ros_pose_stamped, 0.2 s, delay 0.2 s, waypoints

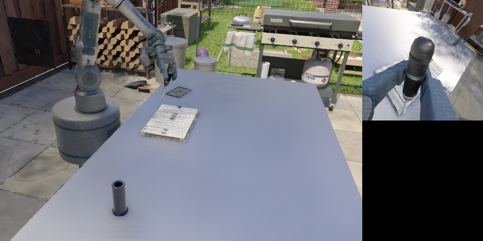R 430 46 195, 45 -68 -57, -78 -61 11, 26. Base. Camera 831 -1269 668, -21 87 -45, 97 26 4
pose: {position: {x: 0.4300, y: 0.0460, z: 0.1947}, orientation: {x: 0.808, y: -0.366, z: 0.391, w: 0.246}}
gripper: {position: 0.0264}
base: {forward: 0.0000, left: 0.0000, turn_left: 0.000}

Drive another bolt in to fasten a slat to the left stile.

pose: {position: {x: 0.4036, y: -0.0034, z: 0.2003}, orientation: {x: 0.717, y: -0.460, z: 0.416, w: 0.319}}
gripper: {position: 0.0000}
base: {forward: 0.0000, left: 0.0004, turn_left: 0.000}
